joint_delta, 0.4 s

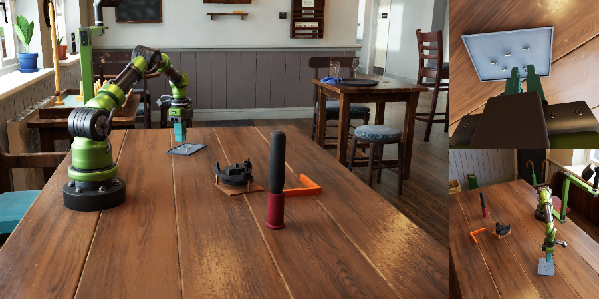R joints -55 55 15 60 -36 78 75, 257 500 51, 0 0 -100, -45 -89 0, 13. Camera 201 -1313 489, 12 96 -26, 99 -12 0

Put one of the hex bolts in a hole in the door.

R500503500501502496501501
